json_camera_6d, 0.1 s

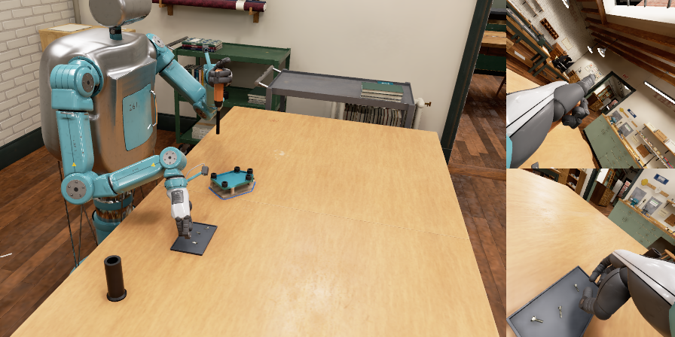R -184 191 1265, 16 88 45, 2 45 -89, 6, tips 17 32 107, 18 62 108, 7 43 74. L -136 -263 1262, -49 26 -83, -87 -20 45, 0, tips 65 -95 80, 22 -36 64, 5 -33 61. Base. Camera 783, 4 -89 -45
{"right": {"position": [-0.184, 0.191, 1.265], "rotation": [0.987, -0.153, -0.052, 0.022, 0.450, -0.893], "gripper": 0.006, "thumb": [0.017, 0.032, 0.107], "index": [0.018, 0.062, 0.108], "middle": [0.007, 0.043, 0.074]}, "left": {"position": [-0.136, -0.263, 1.262], "rotation": [0.055, -0.945, -0.322, -0.871, -0.204, 0.448], "gripper": 0.000, "thumb": [0.065, -0.095, 0.080], "index": [0.022, -0.036, 0.064], "middle": [0.005, -0.033, 0.061]}, "base": [0.000, 0.000, 0.000]}

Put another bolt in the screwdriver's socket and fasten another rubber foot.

{"right": {"position": [-0.180, 0.197, 1.268], "rotation": [0.987, -0.139, -0.079, -0.008, 0.449, -0.894], "gripper": 0.005, "thumb": [0.017, 0.033, 0.107], "index": [0.018, 0.062, 0.108], "middle": [0.007, 0.043, 0.074]}, "left": {"position": [-0.136, -0.263, 1.262], "rotation": [0.053, -0.944, -0.326, -0.871, -0.203, 0.448], "gripper": 0.000, "thumb": [0.064, -0.095, 0.079], "index": [0.022, -0.040, 0.059], "middle": [0.005, -0.039, 0.054]}, "base": [0.000, 0.000, 0.000]}
